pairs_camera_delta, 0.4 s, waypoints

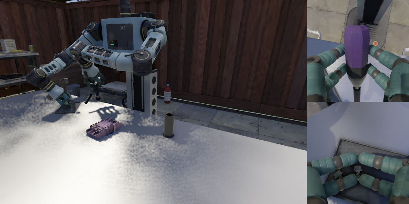R -454 14 1016, 57 64 52, 42 31 -85, 0, tips 19 -8 109, 19 9 109, -19 9 108, -19 -8 108. L -314 -96 1017, 15 65 74, 94 13 -30, 27, tips 19 20 130, 19 -23 131, -19 -23 131, -19 20 130. Base. Camera 375, 1 -94 -34

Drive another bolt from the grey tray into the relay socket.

R: position x=+1 y=+1 z=+1 rotation rx=+0.9 ry=+0.8 rz=-2.0 grip=-1 thumb thumb_x=+0 thumb_y=+3 thumb_z=-2 index index_x=+0 index_y=-4 index_z=-3 middle middle_x=+0 middle_y=-2 middle_z=-1 ring ring_x=+0 ring_y=+2 ring_z=-1 | L: position x=+23 y=+19 z=+44 rotation rx=-10.4 ry=+30.6 rz=+19.0 grip=-15 thumb thumb_x=+0 thumb_y=-26 thumb_z=-13 index index_x=+0 index_y=+39 index_z=-21 middle middle_x=+0 middle_y=+38 middle_z=-19 ring ring_x=+0 ring_y=-38 ring_z=-23 | base forward=+0 left=+0 turn_left=+0.0
